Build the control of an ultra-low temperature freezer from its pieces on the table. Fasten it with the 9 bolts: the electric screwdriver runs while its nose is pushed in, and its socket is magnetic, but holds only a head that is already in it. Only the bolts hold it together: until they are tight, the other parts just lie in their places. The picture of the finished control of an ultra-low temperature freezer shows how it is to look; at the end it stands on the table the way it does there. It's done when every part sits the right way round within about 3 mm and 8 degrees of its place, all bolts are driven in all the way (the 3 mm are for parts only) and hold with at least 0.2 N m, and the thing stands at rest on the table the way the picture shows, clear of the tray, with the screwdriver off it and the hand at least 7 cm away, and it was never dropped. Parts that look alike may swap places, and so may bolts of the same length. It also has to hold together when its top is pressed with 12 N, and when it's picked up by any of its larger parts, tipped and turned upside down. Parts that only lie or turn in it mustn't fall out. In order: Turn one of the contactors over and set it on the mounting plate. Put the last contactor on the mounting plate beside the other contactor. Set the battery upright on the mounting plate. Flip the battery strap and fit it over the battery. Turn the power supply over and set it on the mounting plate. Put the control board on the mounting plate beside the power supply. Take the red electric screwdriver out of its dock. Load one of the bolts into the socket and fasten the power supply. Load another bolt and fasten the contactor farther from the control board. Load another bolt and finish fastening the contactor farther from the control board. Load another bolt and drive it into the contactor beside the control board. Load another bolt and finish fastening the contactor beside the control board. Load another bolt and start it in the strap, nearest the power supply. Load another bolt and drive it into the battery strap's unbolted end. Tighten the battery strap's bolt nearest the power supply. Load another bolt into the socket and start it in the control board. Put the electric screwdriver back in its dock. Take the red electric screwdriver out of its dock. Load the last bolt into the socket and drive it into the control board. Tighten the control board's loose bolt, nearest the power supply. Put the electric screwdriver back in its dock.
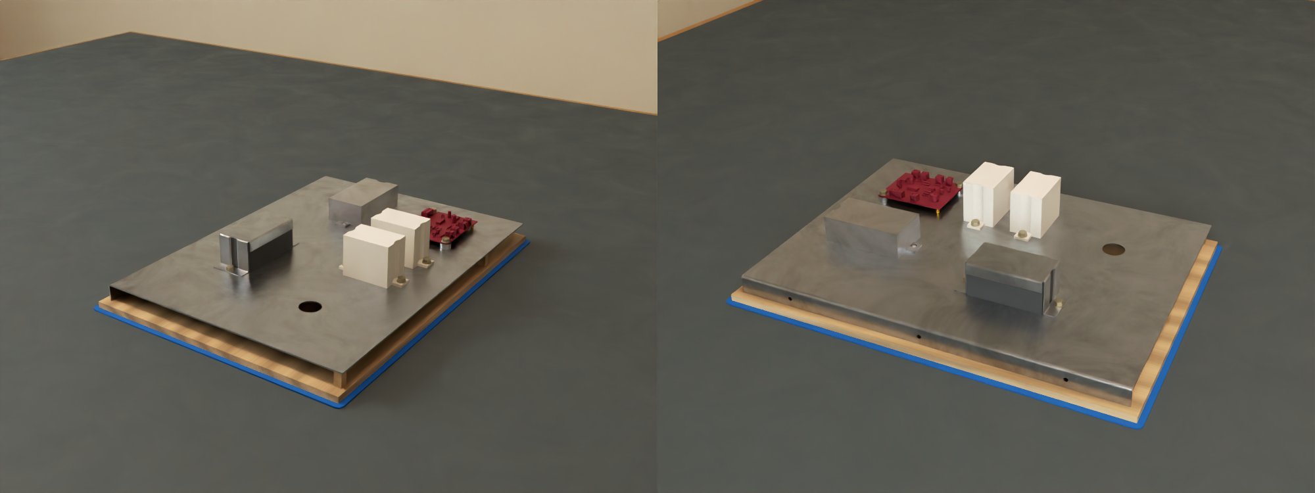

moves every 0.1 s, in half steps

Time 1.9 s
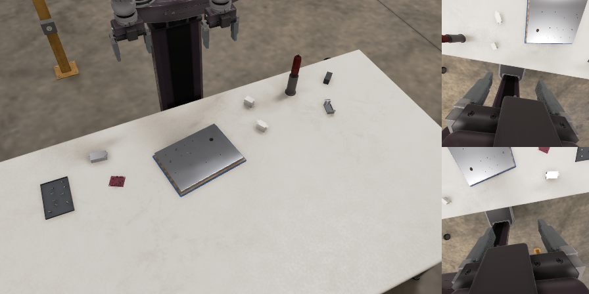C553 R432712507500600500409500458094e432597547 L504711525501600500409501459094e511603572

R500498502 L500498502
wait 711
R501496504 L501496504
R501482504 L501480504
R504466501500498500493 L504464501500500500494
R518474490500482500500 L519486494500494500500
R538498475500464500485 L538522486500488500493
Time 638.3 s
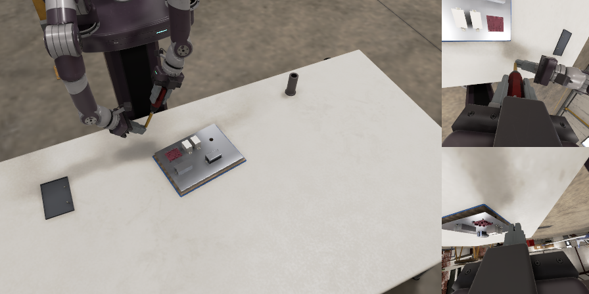C553 R434780483563572529458499591002e396670471 L449749490459589479419453463030e473631521

R499498506
R499498506
R503498505
hold
hold
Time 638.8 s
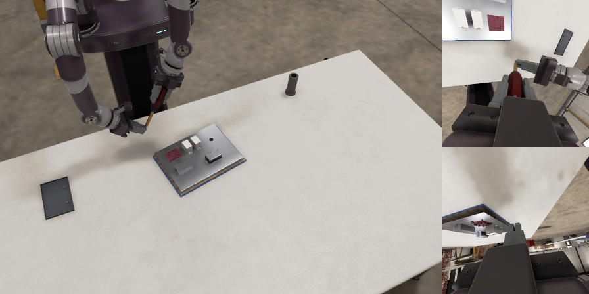C553 R434780484563572529458499591002e396670471 L449749490459589480419454463030e473631521

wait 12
R503494503
R505490505
R505488505
hold
R502496502
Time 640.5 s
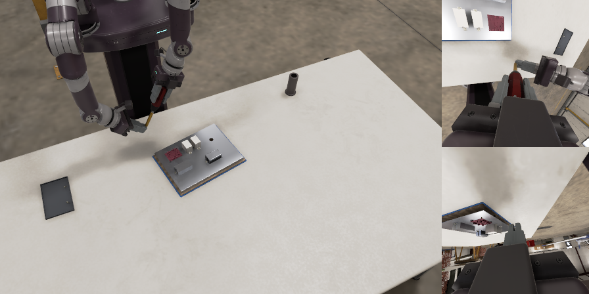C553 R434779484562573529458499591002e397668471 L449749490459589480419454463030e473631521

R498500500
R498500500
R498498500
hold
R500498502
hold
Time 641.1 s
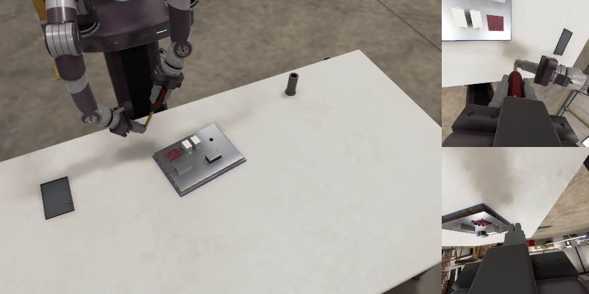C553 R434780484563572529458499591002e396669471 L449749490459589479419454463030e473631521

hold
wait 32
R501498504500500500515
R501498504500500500514
hold
hold
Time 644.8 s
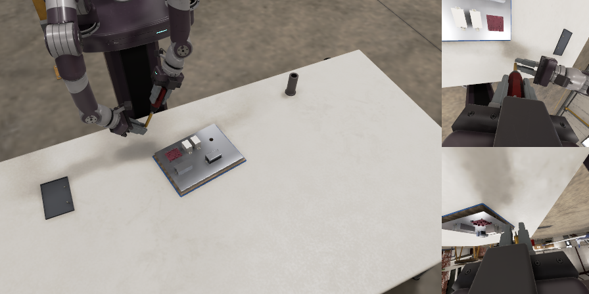C553 R434780484563572529458499591016e396669471 L449749490458589479419453463030e473631521

hold
hold
R498502500
R493512497
R482514492500498500500
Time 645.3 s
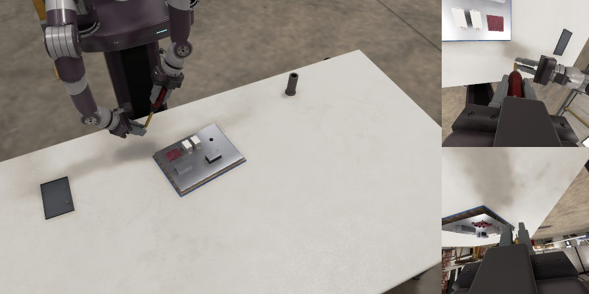C553 R433782483563572530458499591016e395671471 L449749490458589479419453463030e473631521

R464504483498494498500
R449496474487482497500 L506496501
R448498468466460493500 L520496496501502496500
R452502465447440491503 L539496490502502491500
R453504461441432492500 L561496481503502487500
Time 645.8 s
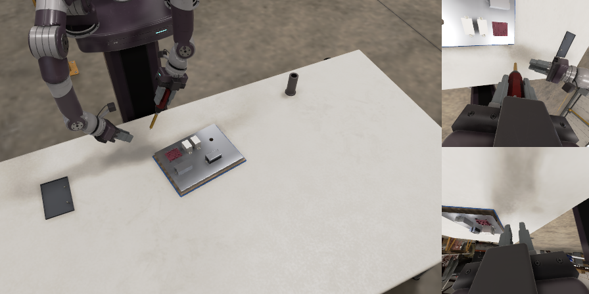C553 R420782475557577528431526568019e386670469 L455749488462591481417458464030e475630520

R453504461441430492495 L576498475505504485500
R453504461443428492500 L582498472506504482500
R452504459445424493500 L582496470506504480500
R453504461450424496500 L582496470504504481500
R451502462453424498500 L582498470504504483500
